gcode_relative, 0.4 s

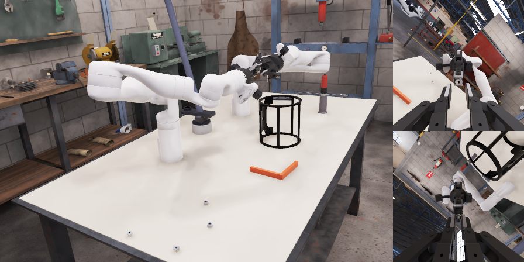R 375 -177 346, 0 100 -1, -70 0 -71, 10. L 375 -102 347, 0 -100 0, -71 0 70, 26. Camera 917 -1345 588, -54 77 -34, 83 55 -8

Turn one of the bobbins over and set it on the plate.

T1 G91 G1 X0.0 Y0.0 Z0.0 A0.0 B0.0 C0.0 S0.0
T2 G91 G1 X-0.9 Y-9.7 Z1.2 A0.2 B0.1 C0.1 S21.6
